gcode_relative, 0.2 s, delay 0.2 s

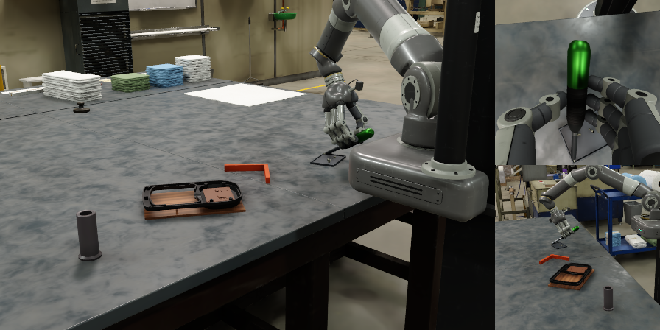R 520 -339 85, -47 8 -88, 15 99 1, 24, tips 0 -26 175, 30 21 178, 0 21 178, -30 22 178. Base. Camera -533 1065 542, 70 -64 -30, -68 -73 -1

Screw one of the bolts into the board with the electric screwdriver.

G91 G1 X0.4 Y0.5 Z0.5 A-1.7 B0.0 C0.9 S9.3
